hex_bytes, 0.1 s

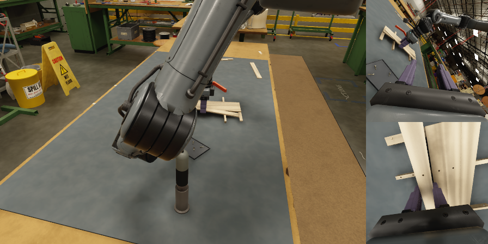R 104 591 1044, 0 100 0, 10 0 100, 30. L 12 438 716, 55 0 84, 59 -71 -39, 52. Base. Camera 626, 0 54 84, 100 -1 0

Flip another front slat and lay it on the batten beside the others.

800800806800800800B51800800800800800800712800800800
